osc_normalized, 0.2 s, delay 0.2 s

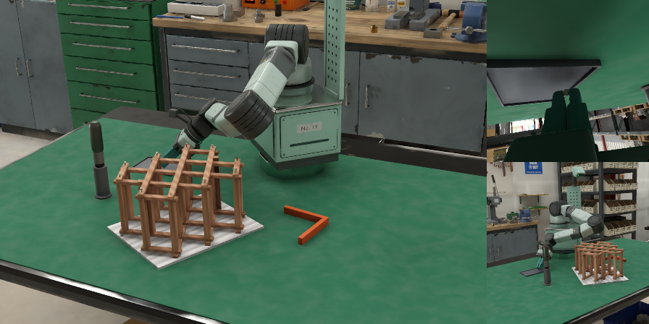R 376 -112 34, 70 -24 -68, 35 94 2, 6. Camera 739 1894 896, -27 -88 -40, -95 31 -3

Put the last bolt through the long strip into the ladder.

[0.026, -0.001, 0.060, 0.070, 0.069, -0.195, 1.00]
